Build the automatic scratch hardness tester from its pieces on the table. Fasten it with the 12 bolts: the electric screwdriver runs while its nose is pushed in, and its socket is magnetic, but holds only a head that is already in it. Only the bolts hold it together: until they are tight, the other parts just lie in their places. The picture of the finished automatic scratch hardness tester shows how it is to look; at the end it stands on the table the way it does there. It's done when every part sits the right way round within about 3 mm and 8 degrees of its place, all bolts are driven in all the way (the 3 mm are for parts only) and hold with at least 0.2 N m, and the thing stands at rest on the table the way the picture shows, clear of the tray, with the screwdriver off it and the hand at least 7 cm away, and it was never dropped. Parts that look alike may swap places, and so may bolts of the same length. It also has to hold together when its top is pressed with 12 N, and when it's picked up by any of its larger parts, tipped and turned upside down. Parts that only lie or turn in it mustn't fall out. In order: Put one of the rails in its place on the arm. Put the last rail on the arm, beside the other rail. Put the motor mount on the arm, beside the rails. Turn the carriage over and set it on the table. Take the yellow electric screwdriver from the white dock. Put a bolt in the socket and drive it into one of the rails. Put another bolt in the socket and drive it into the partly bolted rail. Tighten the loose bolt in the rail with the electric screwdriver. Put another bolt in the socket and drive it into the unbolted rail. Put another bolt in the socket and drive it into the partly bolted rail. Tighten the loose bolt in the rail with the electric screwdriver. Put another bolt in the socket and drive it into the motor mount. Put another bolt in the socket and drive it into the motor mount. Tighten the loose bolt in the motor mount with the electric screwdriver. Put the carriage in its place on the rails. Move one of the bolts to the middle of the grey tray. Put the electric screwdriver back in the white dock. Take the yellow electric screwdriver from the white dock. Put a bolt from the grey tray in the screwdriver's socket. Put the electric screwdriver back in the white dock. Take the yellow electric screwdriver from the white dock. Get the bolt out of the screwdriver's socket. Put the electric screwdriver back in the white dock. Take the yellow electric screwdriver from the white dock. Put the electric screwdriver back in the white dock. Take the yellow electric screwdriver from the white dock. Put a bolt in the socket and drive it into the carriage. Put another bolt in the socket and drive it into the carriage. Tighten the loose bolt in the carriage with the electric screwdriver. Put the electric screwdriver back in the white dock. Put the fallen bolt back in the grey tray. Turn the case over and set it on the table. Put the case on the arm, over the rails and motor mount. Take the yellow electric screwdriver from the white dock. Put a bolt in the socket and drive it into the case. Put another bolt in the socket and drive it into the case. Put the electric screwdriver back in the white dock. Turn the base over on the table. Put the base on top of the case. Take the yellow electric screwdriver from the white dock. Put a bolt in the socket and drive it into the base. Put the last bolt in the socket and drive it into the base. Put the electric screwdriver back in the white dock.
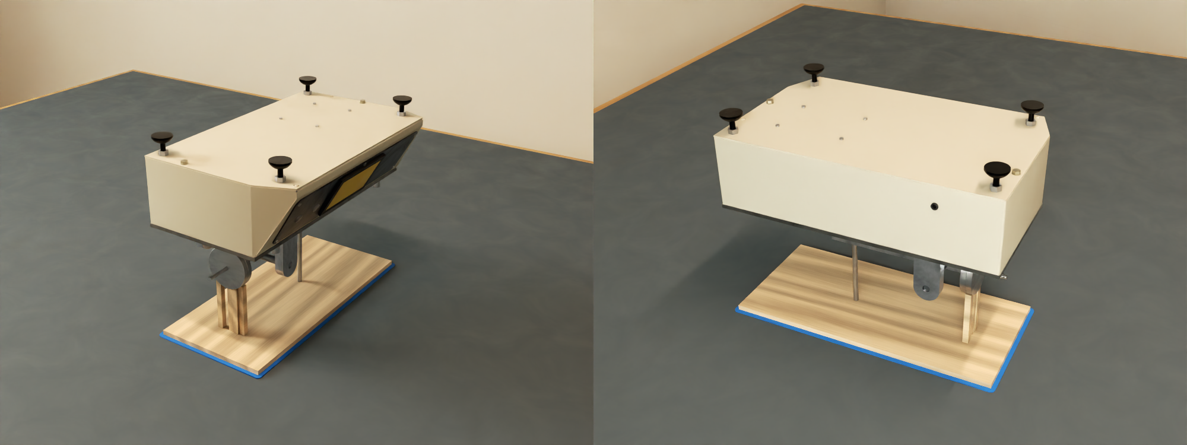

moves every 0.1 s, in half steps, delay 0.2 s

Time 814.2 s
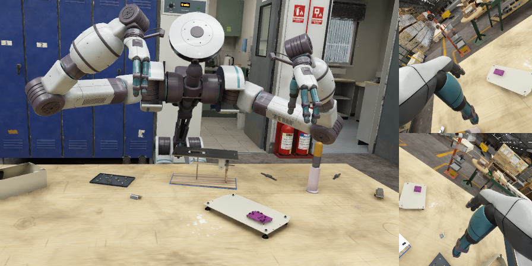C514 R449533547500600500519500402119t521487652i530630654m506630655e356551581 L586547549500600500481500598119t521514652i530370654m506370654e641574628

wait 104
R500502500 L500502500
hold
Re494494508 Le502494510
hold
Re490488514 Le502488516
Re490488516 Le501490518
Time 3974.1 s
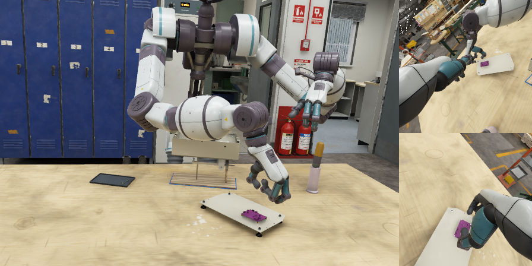C514 R554605501486594532566533433028t524525633i525592635m508555593e456557572 L598559554500600500534500594000t583382599i533399630m507395637e646559669

hold
R500502498
hold
hold
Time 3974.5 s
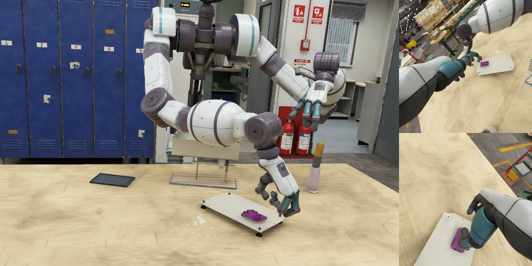C514 R559610497484592535565536433028t524525633i525592635m508555593e465553570 L598559554500600500534500594000t583382599i533399630m507395637e646559670

hold
hold
hold
hold
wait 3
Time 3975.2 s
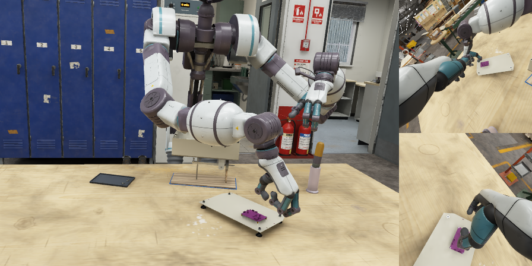C514 R559610497484593534565536433028t524525633i525592635m508555593e465553570 L598559554500600500534500594000t583382599i533399630m507395637e646559670

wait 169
R500510500502500502500
R502524500505500505500
R502538500508500510500
R502548500508500510500
R502546500507500507500
R500538500503500505500
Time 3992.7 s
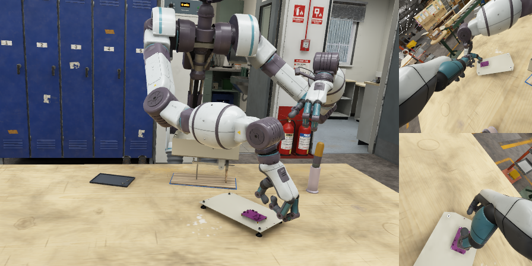C514 R559614497481591537564540434028t524525633i525592635m508555593e469552570 L598559554500600500534500594000t583382599i533399630m507395637e646559670

R500522500502500502500
R500514500
R500506500
hold
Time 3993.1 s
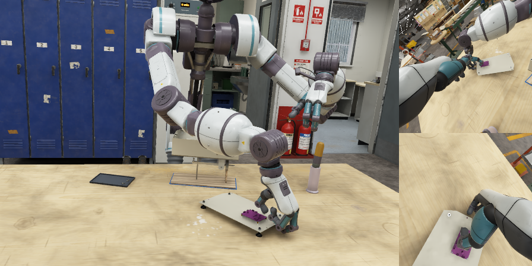C514 R559622497477588541562546436028t524525633i525592635m508555593e475550571 L598559554500600500534500594000t583382599i533399630m507395637e646559670

hold
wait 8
R500502500
hold
R500504500
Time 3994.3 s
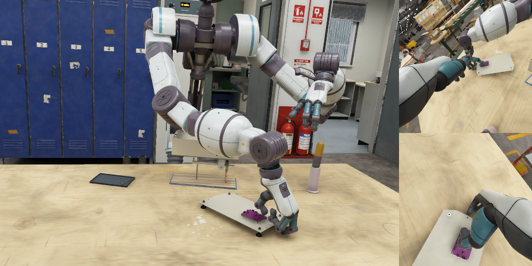C514 R559623497477588541562545436028t524525633i525592635m508555593e475550571 L598559554500600500534500594000t583382599i533399630m507395637e646559670

R500504500
R500504500
R500506500
hold
R500504502i499501501
hold
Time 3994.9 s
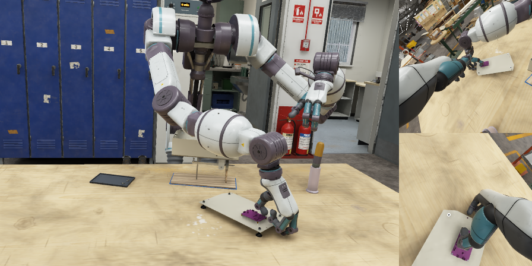C514 R559624497478589540562545436027t524525633i525591634m508555593e475551571 L598559554500600500534500594000t583382599i533399630m507395637e646559670

hold
hold
Ri499502501
Re514508511
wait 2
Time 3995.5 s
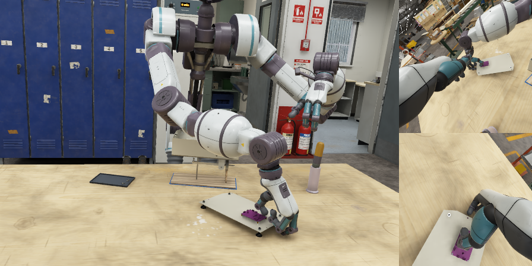C514 R559624497478589540562545436027t524525633i525591635m508555593e475551571 L598559554500600500534500594000t583382599i533399630m507395637e646559670

hold
hold
hold
hold
Ri500502500
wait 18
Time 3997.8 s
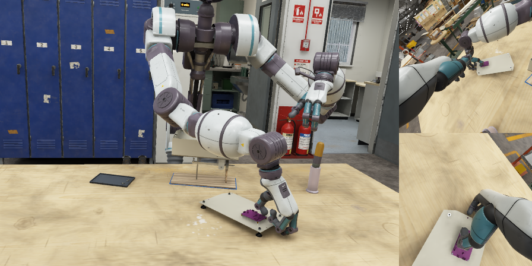C514 R559624497478589540562545436028t524525633i525592635m508555593e476552573 L598559554500600500534500594000t583382599i533399630m507395637e646559670

hold
hold
hold
hold
hold
hold
hold
hold
hold
hold
hold
hold
hold
hold
hold
hold
hold
hold
hold
hold
hold
hold
hold
Ri499503500
hold
hold
hold
hold
hold
Ri499502501
hold
hold
hold
hold
hold
hold
hold
hold
hold
hold
hold
hold
hold
hold
hold
hold
hold
hold
hold
Ri500501501
hold
hold
hold
hold
hold
hold
Ri500502500
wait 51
Ri500503500
hold
hold
hold
Ri499502501
hold
hold
hold
hold
hold
hold
hold
hold
hold
hold
hold
hold
hold
hold
hold
R498504500
R498504500502500502500e501492494
R496502501
R493502505e492490490
R491502506504500503500i500501501
R490504508i500499501
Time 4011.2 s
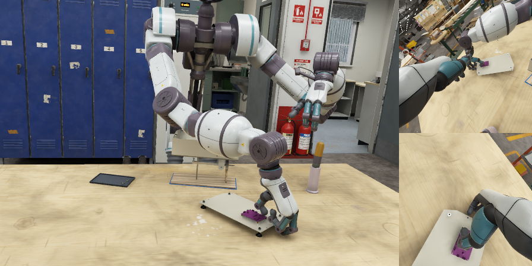C514 R559623497477589540562545436028t524525633i524592635m508555593e476552572 L598559554500600500534500594000t583382599i533399630m507395637e646559670

R490504510
R490504510i500498500
R490504510
R490504508
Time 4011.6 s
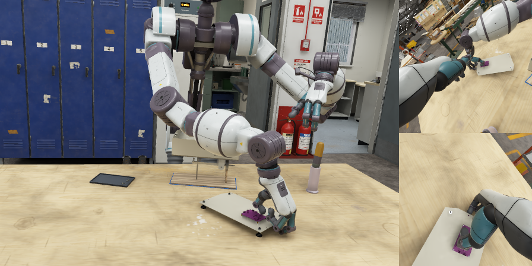C514 R557623499477588541562546436028t524525633i524593636m508555593e473552572 L598559554500600500534500594000t583382599i533399630m507395637e645559670

R492504509
R493502507i501497499
R495498505
R495492503500500500500i501496498
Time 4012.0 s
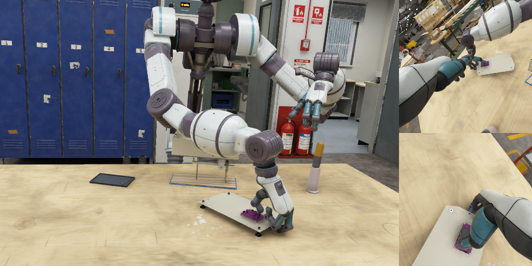C514 R556623500477588541562546436029t524525633i524594636m508555593e470553572 L598559554500600500534500594000t583382599i533399630m507395637e646559670

R495480503498500498500
R493466505496500497500
R493458507496500497500
R491456507497500495500
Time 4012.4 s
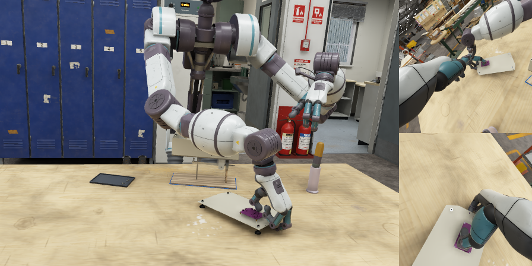C514 R555622501477589540562545436028t524525633i525592635m508555593e468555572 L598559554500600500534500594000t583382599i533399630m507395637e646559670

R491456506497500495500i500498500
R490458508497500495500
R488460512
R487460514498500498500
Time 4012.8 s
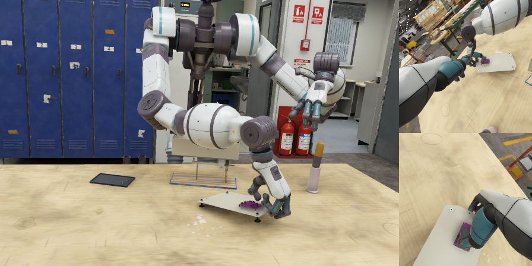C514 R554613502480590537563541435028t524525633i525591635m508555593e461556572 L598559554500600500534500594000t583382599i533399630m507395637e646559670

R485458516496500497500i500498499e464502496
R487458516497500495500
R485460516i500499499
R485460516
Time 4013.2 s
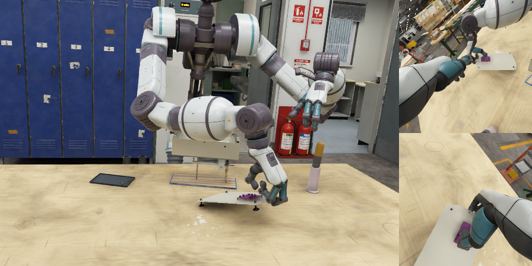C514 R551604505482592535564538434027t524525633i525591635m508555593e455557572 L598559554500600500534500594000t583382599i533399630m507395637e646559670

R485462518
R483462517
R483462517
R480462519
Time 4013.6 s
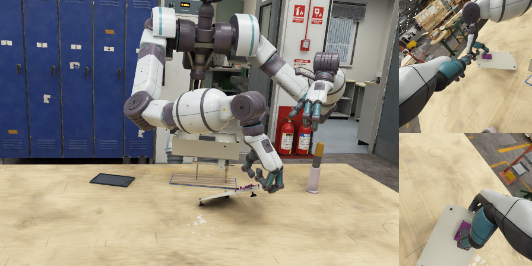C514 R548596508483592534565537433028t524525633i525592635m508554593e449557572 L598559554500600500534500594000t583382599i533399630m507395637e646559670

R478466521
R478468523
R477470524
R475470524
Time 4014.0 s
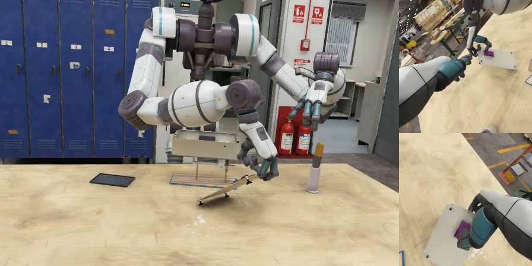C514 R544588512483592534565536433028t524525633i525591635m508554593e444557572 L598559554500600500534500594000t583382599i533399630m507395637e646559670

R475472524
R473474526
R473474528m500500501
R473476528
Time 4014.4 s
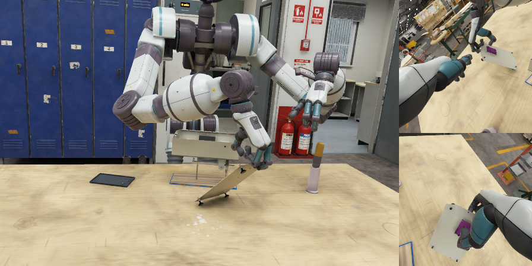C514 R539581517483593534565536433028t524525633i525592635m508554593e439557573 L598559554500600500534500594000t583382599i533399630m507395637e646559670

R473478528
R471480525m501500501
R478486521i500498500
R485492514
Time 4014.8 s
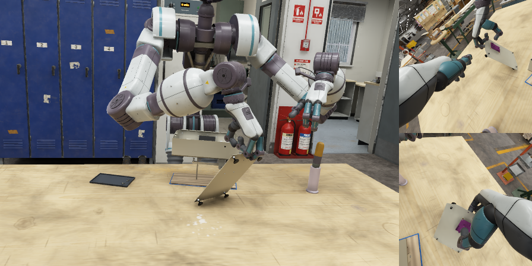C514 R533576523483593534565536433028t524525633i525592635m508554593e433558574 L598559554500600500534500594000t583382599i533399630m507395637e646559670

R493498507m500500501
R496500501
hold
R500502500
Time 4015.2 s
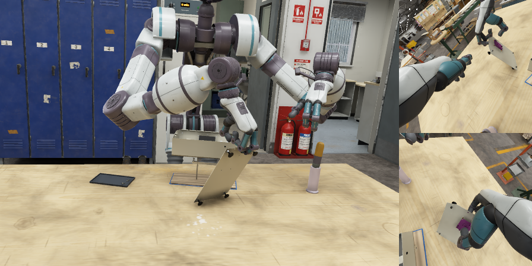C514 R530573526483593534565536433027t524525633i525591635m509554593e430558575 L598559554500600500534500594000t583382599i533399630m507395637e646559670

Rm499501501
hold
Ri500499500m499501500
hold
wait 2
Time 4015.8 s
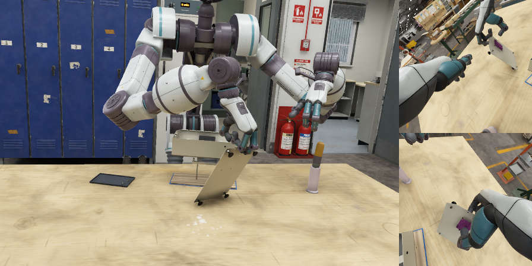C514 R530573526483592534565537433028t524525633i525591635m508555593e430558575 L598559554500600500534500594000t583382599i533399630m507395637e646559670

hold
hold
Rm501500501
hold
hold
Ri500499499
hold
Rm500499500
hold
hold
hold
Ri499500500m499500501
hold
hold
Rm500501500
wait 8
Ri500499500
hold
Rm501499500
hold
hold
hold
hold
hold
Ri500499501m499500500
hold
hold
Rm500501501
hold
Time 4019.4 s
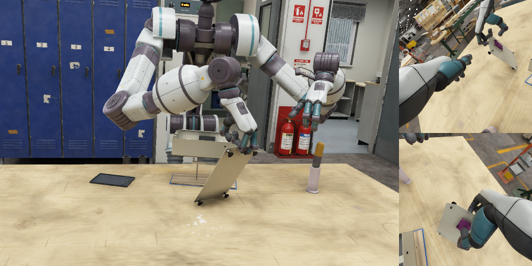C514 R530573526483592534565537433027t524525633i524591636m508554593e430558574 L598559554500600500534500594000t583382599i533399630m507395637e646559670

Ri500500499
hold
hold
hold
hold
hold
Ri500499499
hold
hold
hold
Rm500499500
Ri500498500
hold
hold
hold
hold
hold
Rm500501500
hold
Ri499500500
hold
hold
hold
hold
Ri500499499
hold
hold
hold
hold
hold
Rm500499501
Ri500499500
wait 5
Ri500500501m501501500
hold
hold
hold
hold
Ri500499499
Rm499500500
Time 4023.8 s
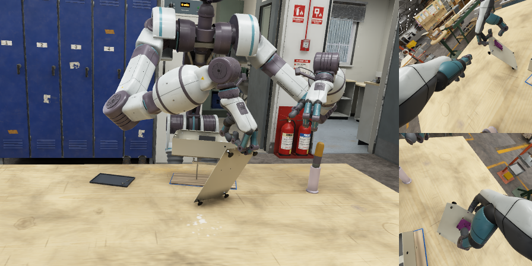C514 R530573526483592534565537433028t524525633i524592635m509555593e430558575 L598559554500600500534500594000t583382599i533399630m507395637e646559670

hold
hold
hold
hold
Ri500499499
hold
Ri500498500m500499500
hold
hold
hold
Rm500500501
hold
hold
Ri500500499m500501501
hold
hold
hold
Ri500499500
hold
hold
hold
Rm500500499
hold
Ri500498500
hold
hold
Rm500500501
hold
hold
hold
hold
hold
hold
hold
hold
Ri499500500m500500501
hold
hold
Ri500499500
hold
hold
Ri500499499
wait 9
Rm500501500
hold
Ri500498500
hold
Rm500499500
hold
hold
hold
hold
hold
hold
Ri499500500m500500501
hold
hold
hold
hold
Rm500501500
hold
hold
Ri500499500
hold
Ri500499499
Rm500500501
hold
Rm500499501
hold
hold
Ri500499500
hold
hold
hold
hold
Rm500501500
hold
hold
hold
hold
hold
Rm499500500
hold
hold
Rm500499500
hold
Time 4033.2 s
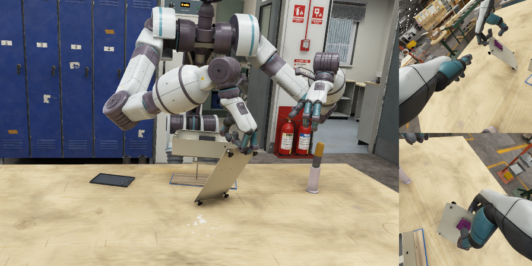C514 R530573526483592534565537433027t524525633i525592635m508554593e430558575 L598559554500600500534500594000t583382599i533399630m507395637e646559670

hold
Ri500499500m501500500
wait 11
Rm500501501
hold
hold
hold
hold
hold
hold
hold
Rm499500500
hold
Rm500499500
hold
hold
hold
hold
hold
hold
Ri500500499
hold
hold
Ri500500501m500501500
hold
hold
hold
hold
hold
Ri500499499m500499500
hold
hold
hold
hold
hold
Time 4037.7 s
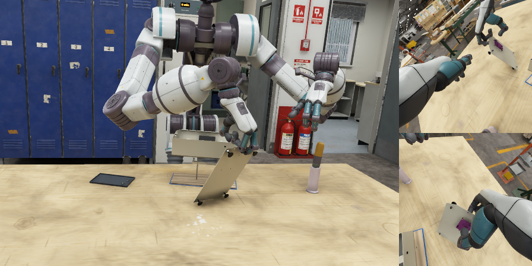C514 R530573526483592534565537433028t524525633i525592635m508555593e430558575 L598559554500600500534500594000t583382599i533399630m507395637e646559670

hold
Rm500500501
Ri500499500
hold
hold
hold
hold
hold
hold
hold
Rm500501500
hold
hold
Ri500499500
hold
hold
hold
Rm500499500
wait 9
Rm500501501
hold
hold
hold
hold
hold
hold
hold
hold
Rm500499500
hold
Rt500504500i500499500
Rt500505500i500500499
Ri500500499
Rt500503500i500500499
Rt500502500i500500501
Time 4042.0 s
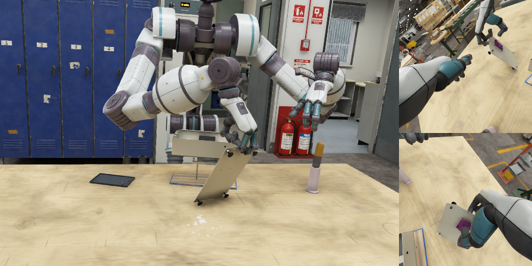C514 R530573526483592534565537433024t524528633i525592635m508554593e430558575 L598559554500600500534500594000t583382599i533399630m507395637e646559670

Rt500502500i500500501
hold
R500500502t500502500
Rm500501500
hold
R498500500
Rt500501500i500500499
hold
R500500500t500497500i500499500
Rt500500499i501496500m500500498
Rt500505497i501491498m500499496
Rt501511496i502486496
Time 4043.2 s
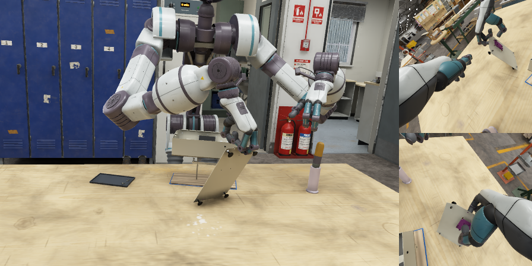C514 R530573526483592535565537433021t524533633i524593635m508555593e430558575 L598559554500600500534500594000t583382599i533399630m507395637e646559670

Rm500500496
Rt501509498i502491497m500500496
Rt500507499i501494499m500500496
Rt500506499i501495499m500500496
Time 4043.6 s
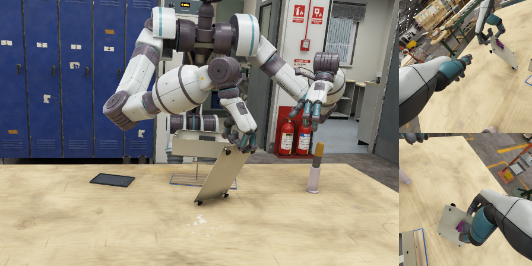C514 R530573526483592535565537433007t525540630i526581632m508554589e430558575 L598559554500600500534500594000t583382599i533399630m507395637e646559670

Rt500505499i500495499m500500496
Rt500506499i500493499m500500496
Rt500506499i501493499m500500496
Rt500506499i501493499
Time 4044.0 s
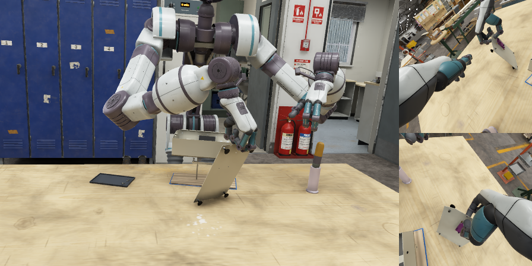C514 R530573526483592535565537433000t525548629i527575631m508554584e430558575 L598559554500600500534500594000t583382599i533399630m507395637e646559670

Rt501506499i501494499m500501498
Rt501507498i501493498
Rt501508498i502492498m500501499
Rt501508497i502491497
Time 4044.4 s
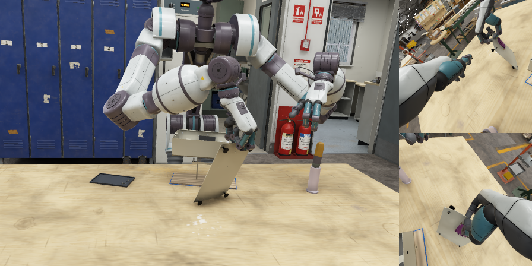C514 R530573526483592535565537433000t525552629i528571632m508555580e430558574 L598559554500600500534500594000t583382599i533399630m507395637e646559670

hold
Rt500509496i501489495
hold
hold
hold
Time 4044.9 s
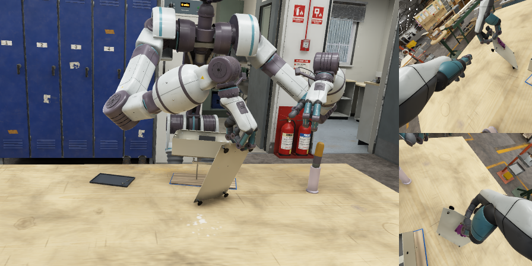C514 R530573526483592534565537433000t526553630i528570634m508556579e430558574 L598559554500600500534500594000t583382599i533399630m507395637e646559670

hold
hold
hold
hold
hold
hold
hold
hold
hold
hold
hold
hold
hold
hold
hold
hold
Ri502489494
hold
hold
hold
hold
hold
hold
hold
hold
hold
hold
hold
hold
hold
hold
hold
hold
hold
hold
hold
hold
hold
hold
hold
hold
hold
hold
hold
hold
hold
hold
hold
hold
hold
hold
hold
hold
hold
hold
hold
hold
hold
hold
hold
hold
hold
hold
hold
Rt501509496
hold
Ri502489493
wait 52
Rt502509496
hold
Rt501507497i502491495
Rt501503499i501496498
Rt500499500i500501500
hold
Rt500498500
Ri500501500
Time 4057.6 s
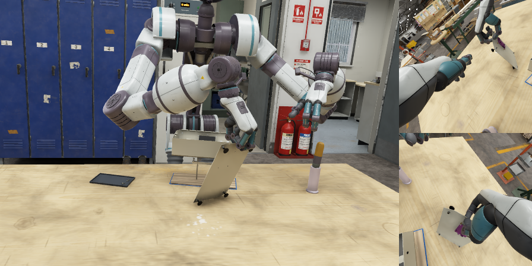C514 R530573526483592535565537433000t525553631i528571634m508556579e430558574 L598559554500600500534500594000t583382599i533399630m507395637e646559670

Rt500497500i500503500
hold
hold
Ri499500499
hold
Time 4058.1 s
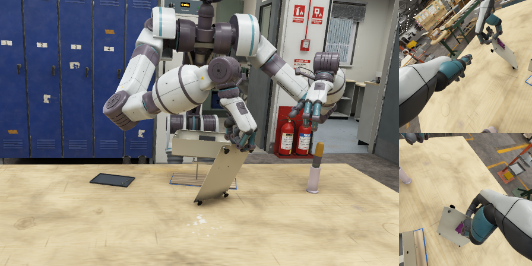C514 R530573526483592535565537433000t525550631i527574634m508556579e430558575 L598559554500600500534500594000t583382599i533399630m507395637e646559670

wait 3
Ri500498499
hold
hold
R500504502i500498500
R500506502
R498506502
R498504502
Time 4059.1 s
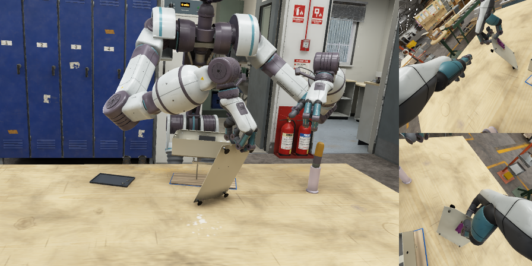C514 R530574526483592535565537433000t525549631i527574634m508556579e430558575 L598559554500600500534500594000t583382599i533399630m507395637e646559670

hold
hold
Rt499500502i499502501m500499514
Rt499501502
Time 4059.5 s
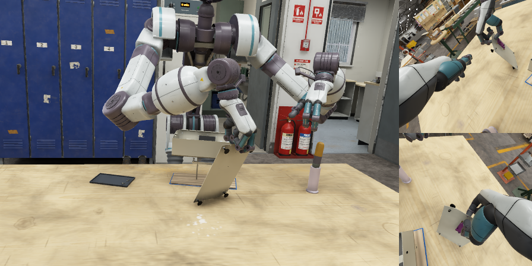C514 R530574527483592535565537433000t525549631i527573634m508556579e430559575 L598559554500600500534500594000t583382599i533399630m507395637e646559670

Rt499502502
Rt500498500
Rt501501499i501495498m500501502
Rt501505496i502491496m500500498
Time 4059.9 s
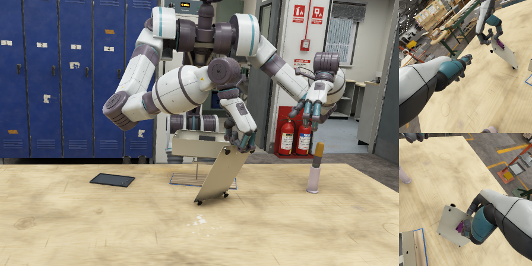C514 R530574527483592534565537433000t524550633i526577636m509554590e430559575 L598559554500600500534500594000t583382599i533399630m507395637e646559670

Rt502511494i503486493m500500496
Rt501510495i502488494m500500496
Rt501508496i501491496m500500496
Rm500500496
Ri502490496m500500496
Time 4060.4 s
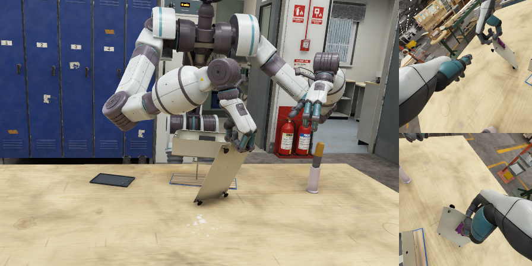C514 R530574527483592534565537433000t525553630i528571633m509554587e430559575 L598559554500600500534500594000t583382599i533399630m507395637e646559670

Rt501509496m500500496
Ri502490495
Ri502490495m500501497
Rt501510495
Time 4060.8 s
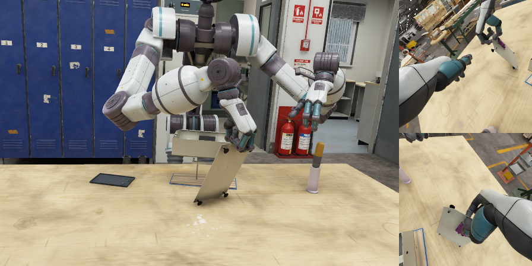C514 R530574527483592535565537433000t525553631i528571634m509554582e430559575 L598559554500600500534500594000t583382599i533399630m507395637e646559670

Rm500502498
Ri501489494
hold
hold
hold
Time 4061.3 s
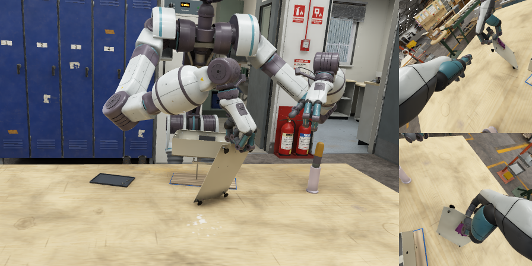C514 R530574526483592535565537433000t525554631i528571634m509556578e430559575 L598559554500600500534500594000t583382599i533399630m507395637e646559670

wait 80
Rt501509496
hold
hold
hold
hold
hold
hold
hold
hold
hold
hold
hold
hold
hold
hold
hold
hold
hold
hold
hold
hold
hold
hold
hold
hold
hold
hold
Ri502488493
hold
hold
hold
hold
hold
hold
hold
hold
R495502505498500500500
R490500510496500497500
R485496518495500493500
R477492524494500491500
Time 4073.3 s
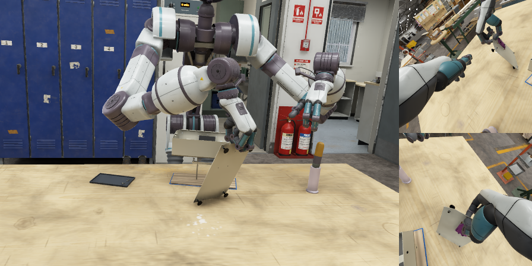C514 R529574527483593534565536433000t525554631i527571634m509556578e429559575 L598559554500600500534500594000t583382599i533399630m507395637e646559670

R472490530492500490500
R472488530490500490500
R472486530490500490500
R470486529488500490500t502510495e446510529
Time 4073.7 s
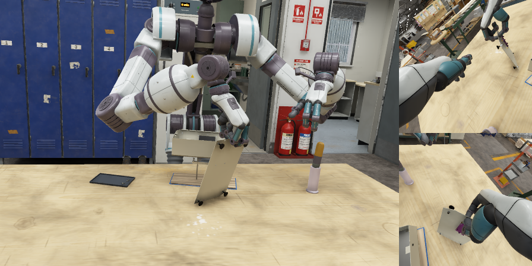C514 R525572532490595528567527431000t525554631i527571634m509556578e422562579 L598559554500600500534500594000t583382599i533399630m507395637e646559670

R470484529488498488500i503487493
R470482529490498488500
R473480528490500488500
R475478526490500490500t501511494
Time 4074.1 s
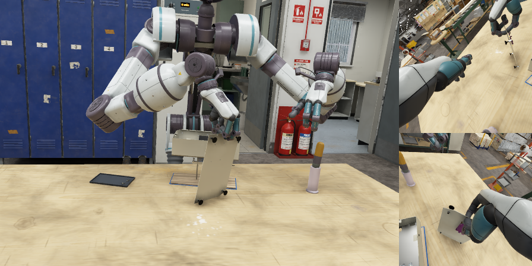C514 R520569538498598519569515430000t525554632i528571635m509556578e411564586 L598559554500600500534500594000t583382599i533399630m507395637e646559670

R475478524492500490500i501487492
R478478521492500490500
R483484515495500493500
R490488510497500495500
